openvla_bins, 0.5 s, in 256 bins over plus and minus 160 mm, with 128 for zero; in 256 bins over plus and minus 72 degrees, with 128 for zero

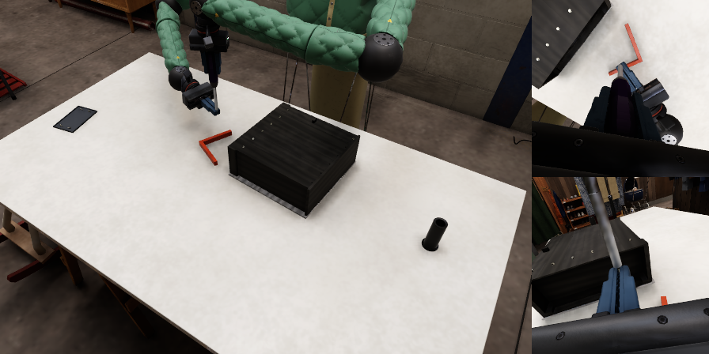R -173 -227 1397, 66 63 -40, -74 48 -47, 2. L -168 -339 1276, 0 70 71, -99 -8 9, 27. Base. Camera 1758, 0 -70 -71

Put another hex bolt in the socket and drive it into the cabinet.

128 128 128 128 128 128 39 128 128 128 128 128 128 41 128 128 128
